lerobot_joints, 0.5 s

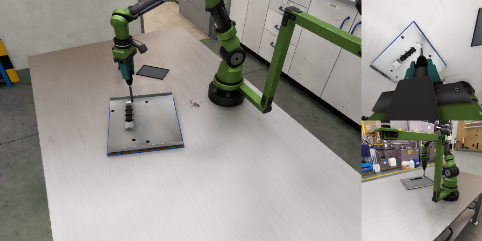R joints 11 22 -6 94 -19 77 6, 416 -115 169, 0 0 -100, -71 -70 0, 30. Camera 634 802 752, -33 -66 -67, -90 44 0
{"j1.pos": 10.8, "j2.pos": 21.6, "j3.pos": -5.8, "j4.pos": 93.7, "j5.pos": -19.1, "j6.pos": 76.6, "j7.pos": 6.4, "grip.pos": 31}

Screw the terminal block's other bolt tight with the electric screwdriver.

{"j1.pos": 10.8, "j2.pos": 21.6, "j3.pos": -5.8, "j4.pos": 93.7, "j5.pos": -19.1, "j6.pos": 76.7, "j7.pos": 6.4, "grip.pos": 0}
